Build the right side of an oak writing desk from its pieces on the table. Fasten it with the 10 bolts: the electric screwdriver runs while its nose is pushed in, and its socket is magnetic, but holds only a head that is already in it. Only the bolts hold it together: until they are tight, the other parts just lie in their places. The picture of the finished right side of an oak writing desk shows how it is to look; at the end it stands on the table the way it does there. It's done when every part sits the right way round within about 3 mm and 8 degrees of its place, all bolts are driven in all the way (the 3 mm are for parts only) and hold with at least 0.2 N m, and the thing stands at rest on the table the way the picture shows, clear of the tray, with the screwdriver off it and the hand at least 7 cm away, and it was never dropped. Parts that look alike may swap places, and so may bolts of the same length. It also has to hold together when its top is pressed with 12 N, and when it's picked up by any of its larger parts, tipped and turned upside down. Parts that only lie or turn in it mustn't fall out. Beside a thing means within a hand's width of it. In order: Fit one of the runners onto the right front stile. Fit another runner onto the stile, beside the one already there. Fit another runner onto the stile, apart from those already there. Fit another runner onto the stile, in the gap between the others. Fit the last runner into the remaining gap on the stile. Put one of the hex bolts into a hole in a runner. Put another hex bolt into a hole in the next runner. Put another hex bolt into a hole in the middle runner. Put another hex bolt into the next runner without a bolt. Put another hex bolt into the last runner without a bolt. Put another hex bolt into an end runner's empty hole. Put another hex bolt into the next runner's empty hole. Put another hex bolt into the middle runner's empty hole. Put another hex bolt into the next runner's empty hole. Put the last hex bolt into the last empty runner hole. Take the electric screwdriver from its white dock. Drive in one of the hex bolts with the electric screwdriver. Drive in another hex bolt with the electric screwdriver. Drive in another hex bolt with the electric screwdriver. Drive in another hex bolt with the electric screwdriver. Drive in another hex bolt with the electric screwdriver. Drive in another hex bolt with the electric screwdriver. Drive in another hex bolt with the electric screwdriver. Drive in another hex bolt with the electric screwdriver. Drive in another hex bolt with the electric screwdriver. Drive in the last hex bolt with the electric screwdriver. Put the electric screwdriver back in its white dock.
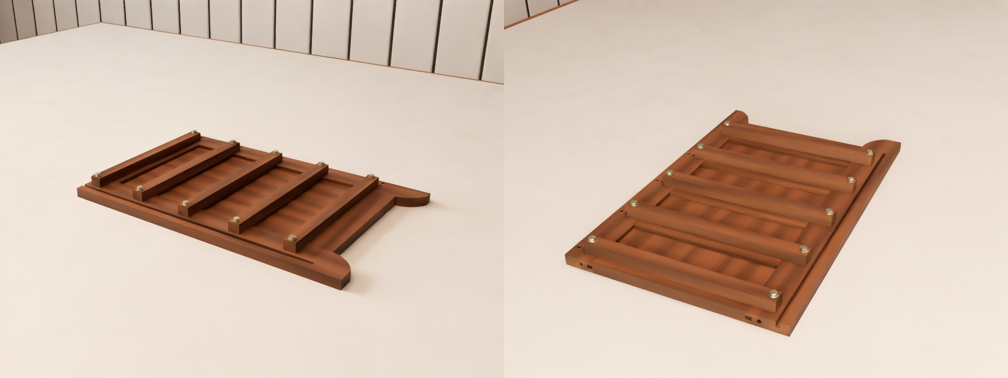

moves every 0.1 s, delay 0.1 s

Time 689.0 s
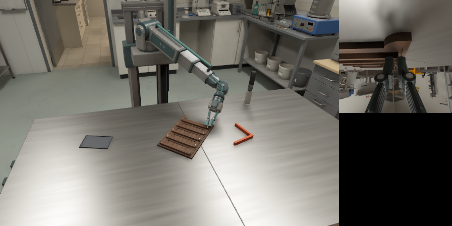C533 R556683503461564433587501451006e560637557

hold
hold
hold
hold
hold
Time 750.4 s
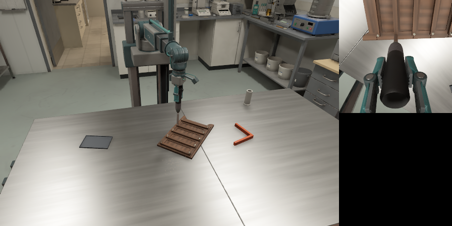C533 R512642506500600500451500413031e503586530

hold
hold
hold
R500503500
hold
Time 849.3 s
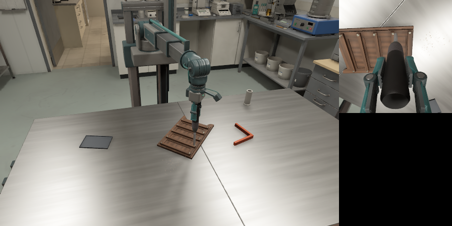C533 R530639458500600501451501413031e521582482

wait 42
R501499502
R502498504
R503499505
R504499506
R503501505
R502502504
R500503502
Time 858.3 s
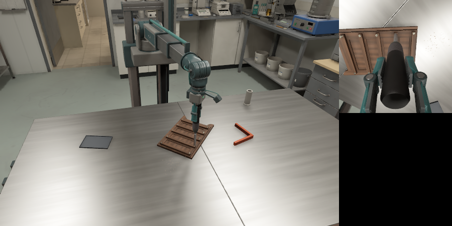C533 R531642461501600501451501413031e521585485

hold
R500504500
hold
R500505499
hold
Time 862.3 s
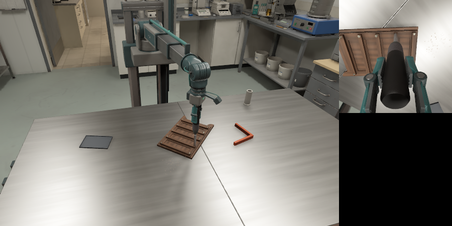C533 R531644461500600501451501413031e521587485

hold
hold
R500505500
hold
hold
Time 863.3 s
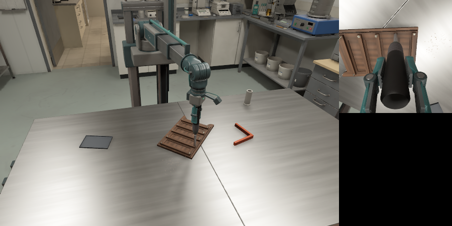C533 R531644461500600500451501413031e521587485

hold
hold
hold
R500505500
R500505499
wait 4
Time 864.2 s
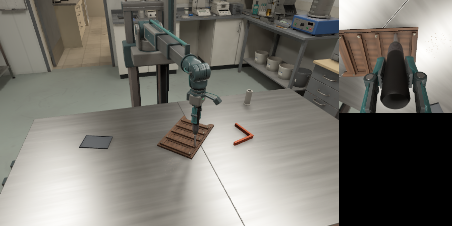C533 R531644461500600501451501413031e522587484

hold
hold
hold
hold
hold
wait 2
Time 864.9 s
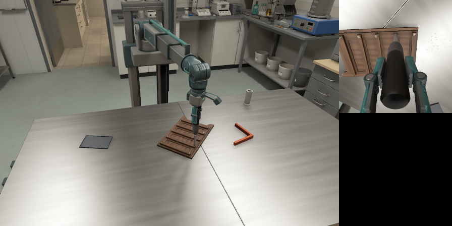C533 R531644461500600501451501413031e521587484

hold
hold
hold
hold
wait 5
R501503501499500501500
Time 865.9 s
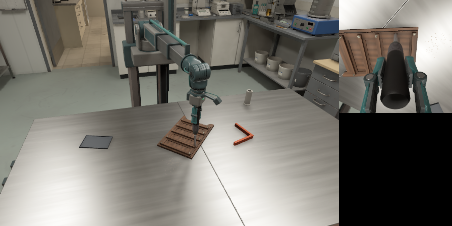C533 R531644461500600501451501413031e521587484

R503500504497500502500
R505499509494500503500
R508500515490500506500
R511502522486500508500
R515505526483500510500
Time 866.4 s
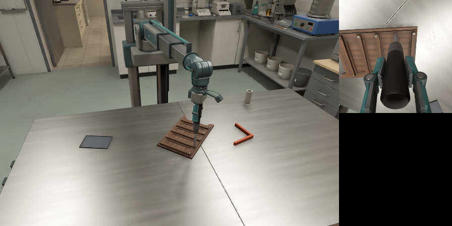C533 R533643464495600492451490413031e526587493

R516508529481500511500
R518510531480500512500
R517511530481500511500
R514511527483500509500
R510509521488500507500
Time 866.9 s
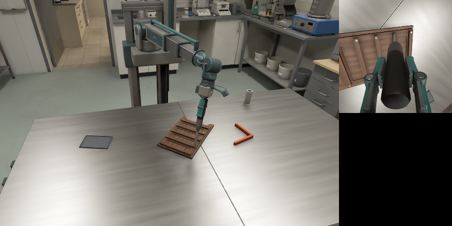C533 R539646476480591465455459420031e538593518

R506504514493500504500
R502498505499500501500
R500491499503500499500
R497485493507500497500
R496480489510500494500
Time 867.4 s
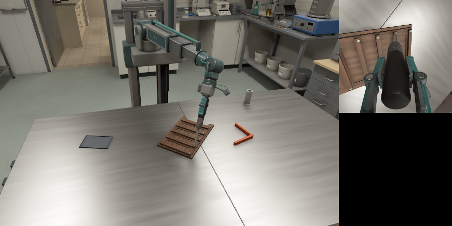C533 R540646478478590462456456422031e539593522

R494479488514500492500
R492482487516500490500
R491486487517500490500
R491490488518500490500
R493492489517500490500
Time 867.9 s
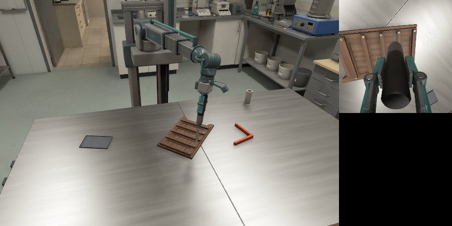C533 R538640473490598482452479415031e532584507

R495495491517500491500
R496497493514500492500
R499500496510500495500
R499500498506500497500
hold
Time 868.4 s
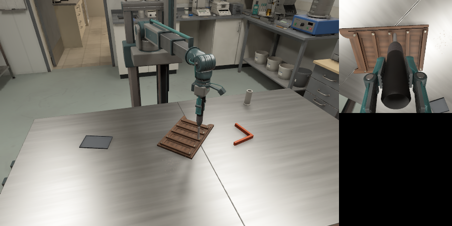C533 R536639471500600500451500413031e526582495

hold
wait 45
R501499501
R502499504
R504499507
R504499509
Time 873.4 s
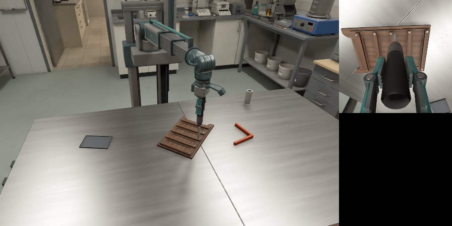C533 R537639471500600501451501413031e526582495

R504500509
R503501507
R502502504
R501503502
R500503501
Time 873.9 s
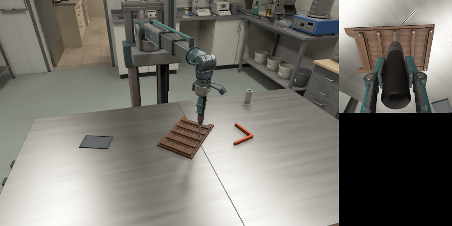C533 R538640474500600501451501413031e527583497

hold
R499502500
hold
R500502500
hold
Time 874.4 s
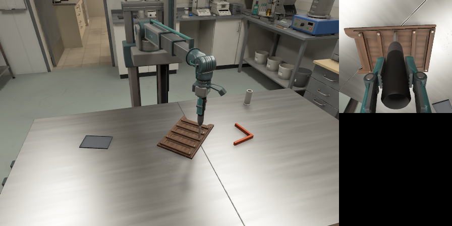C533 R538641474500600501451501413031e527584497

hold
R500500499
R500500498
hold
R500501497
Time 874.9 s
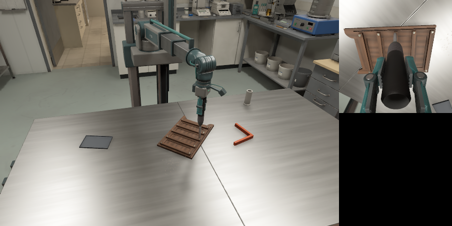C533 R538641474500600501451501413031e527584497

hold
R500501498
hold
R500501499
R500501500
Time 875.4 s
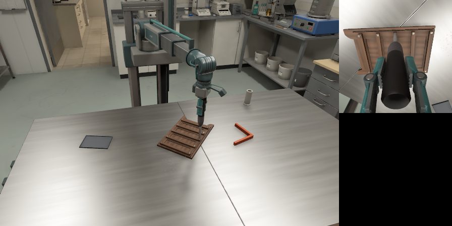C533 R538641473501600501451501413031e527584496

R500502500
R500504500
R499505500
R499505500
hold
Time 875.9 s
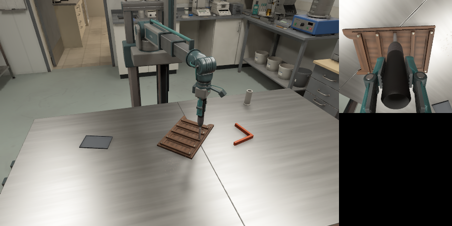C533 R538642473500600501451501413031e527585496

R500504500
R500503500
hold
hold
hold
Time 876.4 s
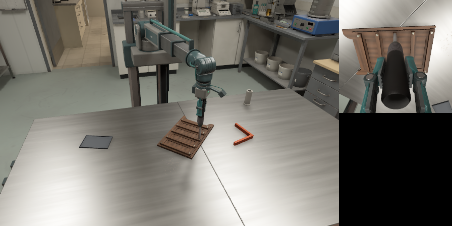C533 R538642473500600501451501413031e527585496

hold
hold
hold
hold
hold
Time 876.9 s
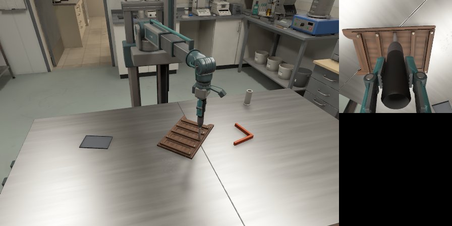C533 R538642473500600501451501413031e527585496

hold
hold
R500503500
hold
R500504500
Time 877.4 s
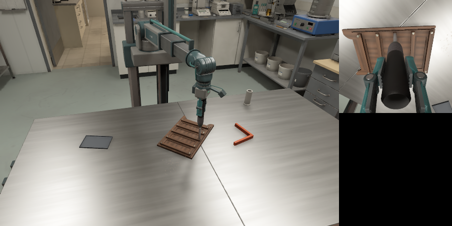C533 R538642473500600501451501413031e527586496

hold
hold
hold
hold
hold
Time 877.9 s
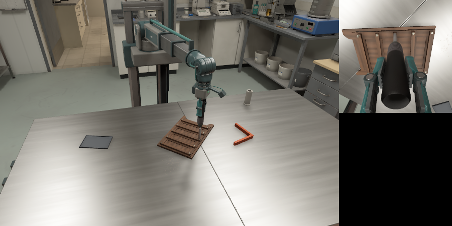C533 R538643473500600501451501413031e527586496

R500503500
hold
hold
R501503500
hold
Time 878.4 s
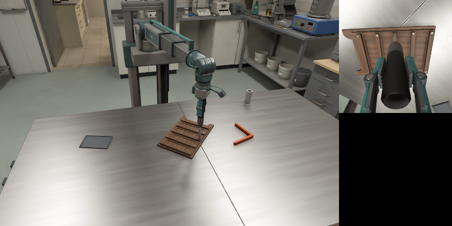C533 R538643473500600501451501413031e527586496

hold
R500504500
hold
hold
hold
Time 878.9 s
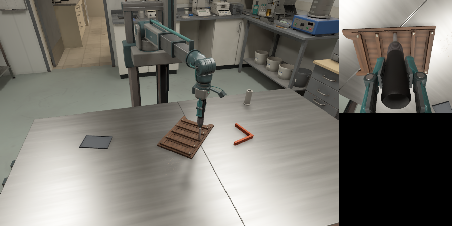C533 R538643473500600501451501413031e527586496

hold
hold
R500504500
hold
hold
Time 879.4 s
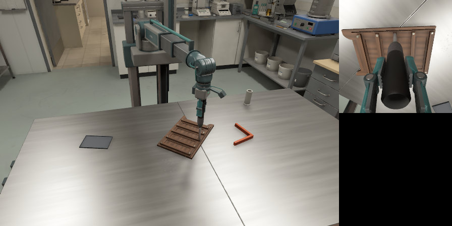C533 R538643473500600501451501413031e527586496

R500503500
hold
hold
R500503499
hold
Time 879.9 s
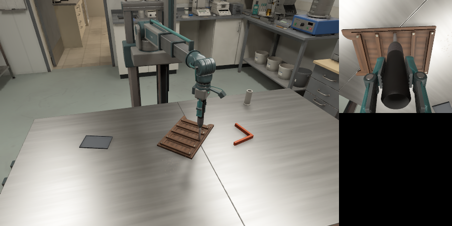C533 R538643473500600501451501413031e527586496

hold
hold
R500504500
hold
hold
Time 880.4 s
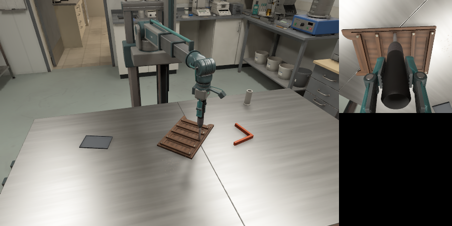C533 R538644473500600501451501413031e527587496

hold
hold
R500504500
hold
hold
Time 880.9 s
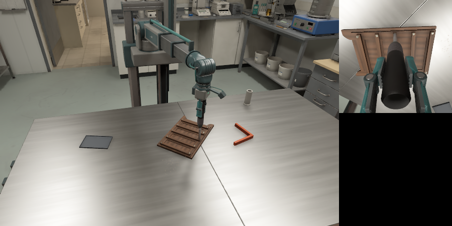C533 R538644473500600501451501413031e527587496

hold
hold
hold
R500504500
hold
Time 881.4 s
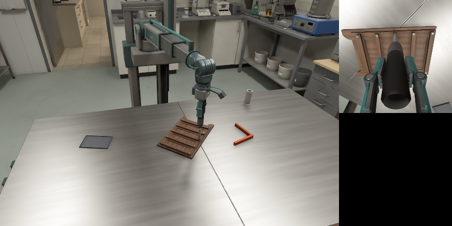C533 R538644473500600501451501413031e527587496

hold
R500504500
hold
hold
R500504500
hold
hold
R500505500
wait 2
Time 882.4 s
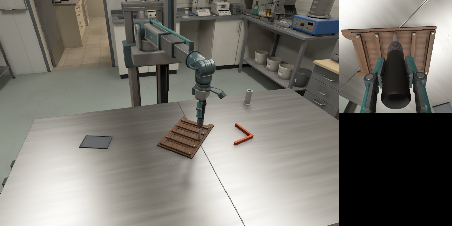C533 R538644473500600501451501413031e527587496

hold
hold
hold
hold
hold
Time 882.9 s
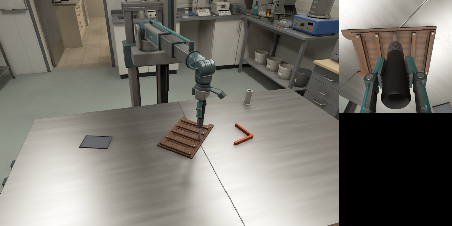C533 R538644473500600501451501413031e527587496

hold
hold
hold
hold
hold
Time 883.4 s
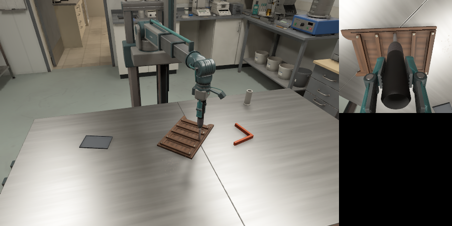C533 R538644473500600501451501413031e527587496

hold
hold
hold
hold
hold
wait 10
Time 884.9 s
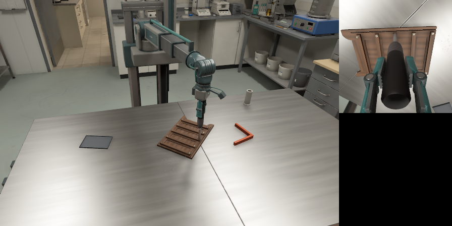C533 R538644473500600501451501413031e527587496

hold
hold
hold
hold
hold
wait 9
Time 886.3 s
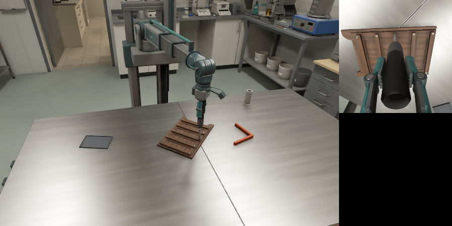C533 R538644473500600501451501413031e527587496

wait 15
R501503501499500501500
R503500503498500502500
R506499508495500503500
R509499515491500506500
R513502522486500508500
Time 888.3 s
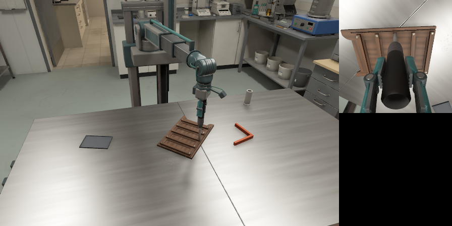C533 R539644474498600498451497413031e530587501

R515504528483500510500
R516506530481500510500
R517508531481500511500
R517509530481500510500
R516510526484500509500
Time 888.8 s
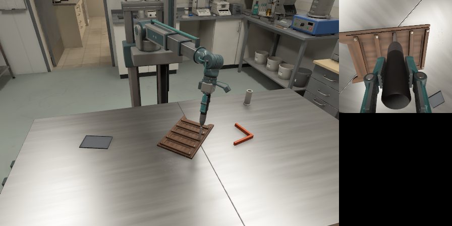C533 R545645485484595473453469417031e541591525

R513508520487500507500
R508504513493500504500
R504498506
R501491500502500499500
R498485494505500497500
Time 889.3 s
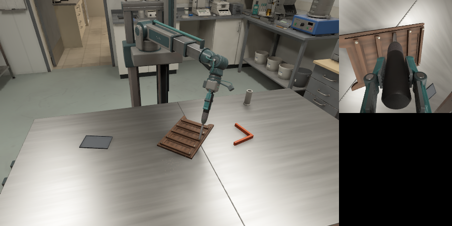C533 R549647491477589460456454423031e546595535

R495481489510500494500
R492480486514500492500
R491482484516500490500
R491485485517500490500
R492490487518500490500
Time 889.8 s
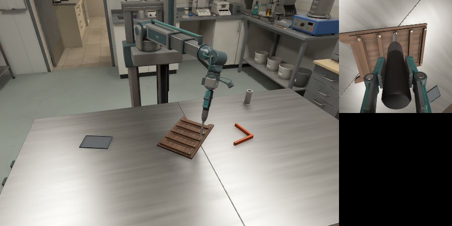C533 R546640487485596475453471417031e540585522

R493493490518500490500
R494495492517500490500
R496497494514500492500
R497500496510500494500
hold
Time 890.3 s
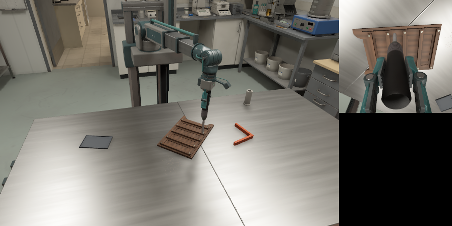C533 R544638483498600497451497413031e533582507

hold
hold
hold
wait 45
R501499502
R502499504
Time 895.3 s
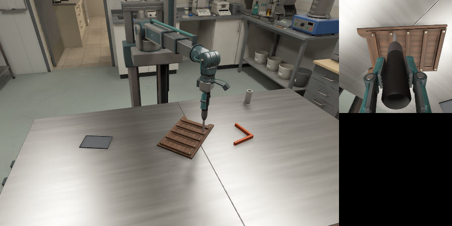C533 R544639483500600501451500413031e532582506

R503499506
R503500507
R503500506
R502501504
R501502502
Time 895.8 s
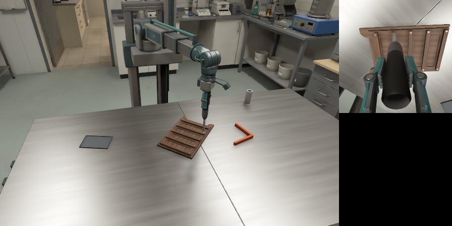C533 R545639485500600500451500413031e533583508

R500503500
R500503500
R500503500
R500502501
R500502501
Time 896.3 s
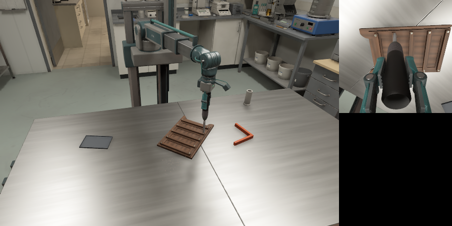C533 R545641485500600501451501413031e533584508

R500501501
R500502501
hold
R500502501
R500501502
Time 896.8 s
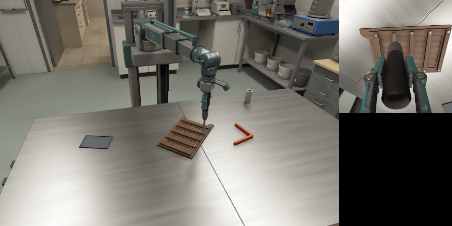C533 R545641486500600500451501413031e533584508

hold
R500501502
hold
hold
R500501500
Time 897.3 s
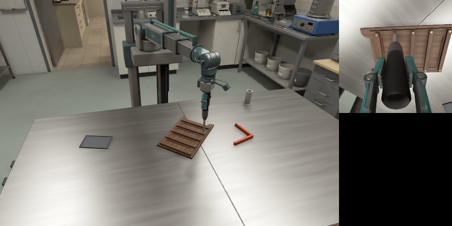C533 R545641486500600501451501413031e533584509

hold
R499502499
R499503499
R500504499
R500504499
R500505499
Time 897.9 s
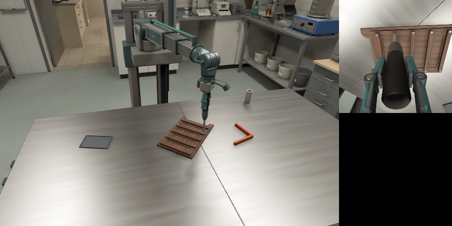C533 R545641486501600501451501413031e533585509

hold
hold
R500503499
hold
hold
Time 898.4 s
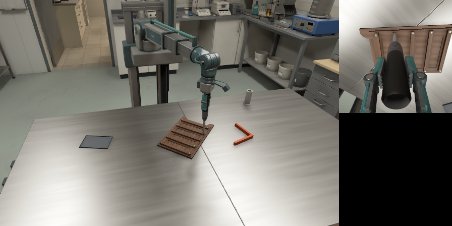C533 R545642486500600501451501413031e533585509

hold
hold
hold
hold
hold
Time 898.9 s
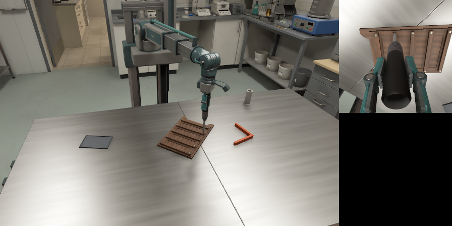C533 R545642486500600501451501413031e533585509

hold
hold
hold
R500503500
R500504500
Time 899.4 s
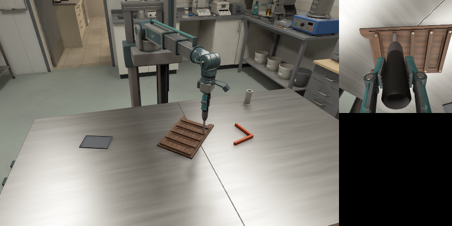C533 R545642486500600501451501413031e533585509

hold
hold
hold
R500504500
hold
